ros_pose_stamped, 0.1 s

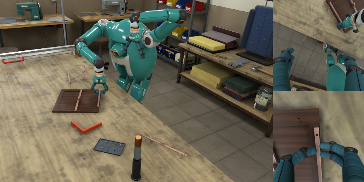R 466 101 25, 1 0 -100, -66 76 -1, 5, tips 0 -12 129, 12 10 131, -12 10 130. L 330 290 340, 0 0 -100, 0 -100 0, 126, tips 0 75 145, 12 -74 147, -12 -74 147. Base. Camera 1582 1236 890, -72 -52 -47, -61 79 5
right_pose: {position: {x: 0.4658, y: 0.1005, z: 0.0250}, orientation: {x: -0.350, y: 0.937, z: -0.002, w: 0.002}}
right_gripper: {position: 0.0049}
right_thumb: {thumb_x: 0.0000, thumb_y: -0.0120, thumb_z: 0.1291}
right_index: {index_x: 0.0115, index_y: 0.0098, index_z: 0.1305}
right_middle: {middle_x: -0.0115, middle_y: 0.0102, middle_z: 0.1302}
left_pose: {position: {x: 0.3303, y: 0.2896, z: 0.3395}, orientation: {x: 1.000, y: 0.000, z: -0.002, w: 0.000}}
left_gripper: {position: 0.1261}
left_thumb: {thumb_x: 0.0000, thumb_y: 0.0751, thumb_z: 0.1454}
left_index: {index_x: 0.0115, index_y: -0.0741, index_z: 0.1465}
left_middle: {middle_x: -0.0115, middle_y: -0.0741, middle_z: 0.1465}
base: {forward: 0.0000, left: 0.0000, turn_left: 0.000}

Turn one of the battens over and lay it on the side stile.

right_pose: {position: {x: 0.4659, y: 0.1009, z: 0.0229}, orientation: {x: -0.350, y: 0.937, z: -0.001, w: 0.003}}
right_gripper: {position: 0.0000}
right_thumb: {thumb_x: 0.0000, thumb_y: -0.0071, thumb_z: 0.1262}
right_index: {index_x: 0.0115, index_y: 0.0055, index_z: 0.1280}
right_middle: {middle_x: -0.0115, middle_y: 0.0054, middle_z: 0.1274}
left_pose: {position: {x: 0.3302, y: 0.2898, z: 0.3395}, orientation: {x: 1.000, y: 0.000, z: -0.002, w: 0.000}}
base: {forward: 0.0000, left: 0.0001, turn_left: 0.000}
